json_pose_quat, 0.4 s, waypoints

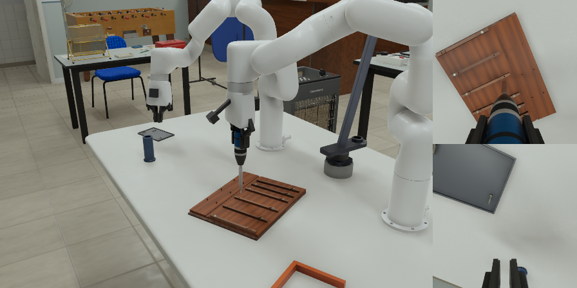R 443 -608 124, 18 17 -97, -65 76 1, 10. L 412 -1 224, 0 -1 -100, 0 -100 1, 37. Camera 1018 978 688, -44 -81 -39, -88 48 -3
{"right": {"position": [0.443, -0.608, 0.124], "rotation": [0.114, -0.345, 0.930, 0.047], "gripper": 0.010}, "left": {"position": [0.412, -0.001, 0.224], "rotation": [0.003, 1.000, -0.001, 0.002], "gripper": 0.037}}

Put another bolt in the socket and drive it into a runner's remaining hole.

{"right": {"position": [0.437, -0.649, 0.074], "rotation": [0.118, -0.202, 0.972, 0.022]}, "left": {"position": [0.412, -0.001, 0.226], "gripper": 0.027}}
